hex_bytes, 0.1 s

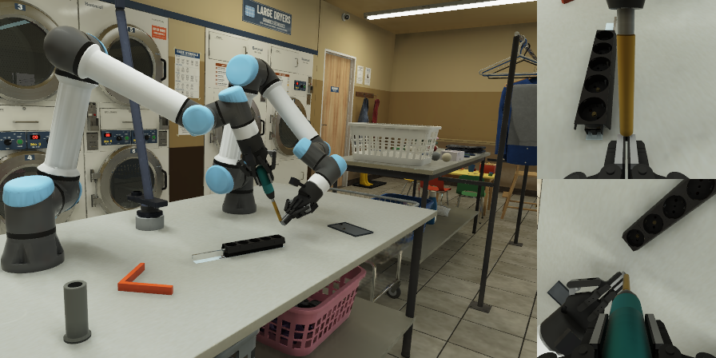R -7 210 1261, 36 90 24, -93 33 15, 32. L 75 358 1316, -65 63 -43, -55 0 84, 2. Camera 1196, 1 17 99, 100 -4 0

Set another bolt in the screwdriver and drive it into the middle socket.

800800800800800800BCA800800800800800800FFF
